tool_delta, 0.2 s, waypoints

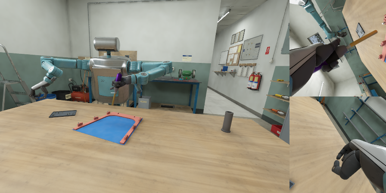R -721 271 880, 1 100 -8, -92 -2 -39, 0, tips 18 37 106, 19 57 108, 7 44 74. L -199 137 794, -54 24 -80, 84 17 -52, 0, tips 65 -96 79, 21 -29 75, 5 -27 62. Base. Camera 353, 1 24 97, 100 -4 0

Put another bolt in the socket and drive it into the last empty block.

R500500500500500497500t500501500i500500501m500500500 L500498500500501500501t500500501i500499493m500495496 B500500500
